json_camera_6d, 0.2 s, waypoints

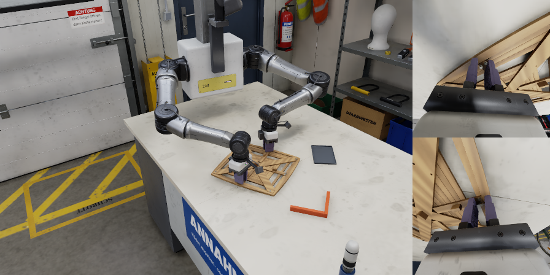R 143 169 1408, 6 86 51, -63 43 -65, 17. L 291 47 1596, 6 86 51, 18 49 -85, 17. Base. Camera 896, -6 -86 -51
{"right": {"position": [0.143, 0.169, 1.408], "rotation": [0.773, 0.280, -0.569, -0.631, 0.430, -0.646], "gripper": 0.017}, "left": {"position": [0.291, 0.047, 1.596], "rotation": [0.981, -0.148, 0.127, 0.185, 0.490, -0.852], "gripper": 0.017}, "base": [0.000, 0.000, 0.000]}

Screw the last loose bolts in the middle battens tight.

{"right": {"position": [0.144, 0.168, 1.407], "rotation": [0.757, 0.291, -0.586, -0.651, 0.422, -0.631], "gripper": 0.006}, "left": {"position": [0.291, 0.047, 1.597], "rotation": [0.979, -0.153, 0.135, 0.193, 0.489, -0.851], "gripper": 0.006}, "base": [0.000, 0.000, 0.000]}
